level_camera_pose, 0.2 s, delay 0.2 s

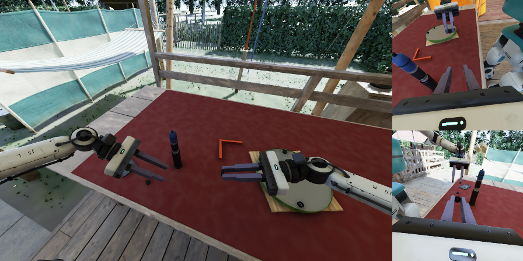R 103 416 224, -96 27 11, 11 1 99, 19. L -122 438 238, 81 58 -10, -14 2 -99, 36. Base. Camera 589, 0 69 72, 100 0 0
R526604306404527511511501599019 L470609310581558490486502401036 B500500500

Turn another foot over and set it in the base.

R551608308415552510514503599013 L455618314534594495483501401036
